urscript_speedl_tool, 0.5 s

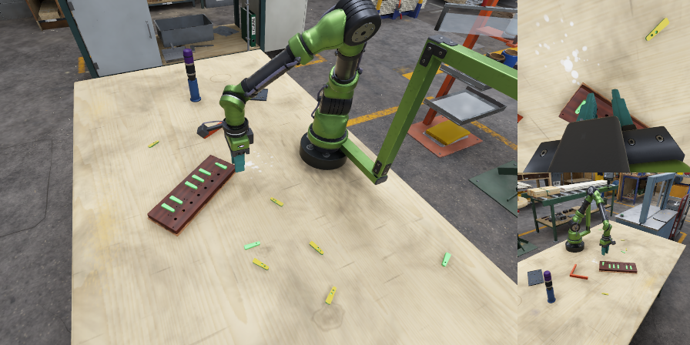R -57 588 606, 0 100 0, 31 0 -95, 28. Camera 1430, 1 72 70, 100 -1 0

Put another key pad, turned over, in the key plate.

speedl(in_tool([0.052, 0.086, -0.003, -0.01, 0.00, -1.21]), a=5)
rq_move(176)
